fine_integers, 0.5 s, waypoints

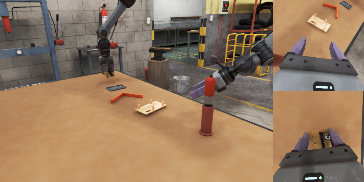R 297 -622 64, -7 -9 -99, -98 18 5, 68. L 222 176 115, 49 -66 -57, -80 -60 0, 80. Base. Camera 819 714 400, -47 -82 -33, -86 51 -4
29660,-62237,6375,19462,-23196,407,6766,22164,17581,11458,22049,-11101,11487,8005,0,0,0

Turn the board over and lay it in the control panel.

29793,-54322,12034,14899,-26481,616,5768,22219,17581,11466,22054,-11104,11492,8005,14,-2,2
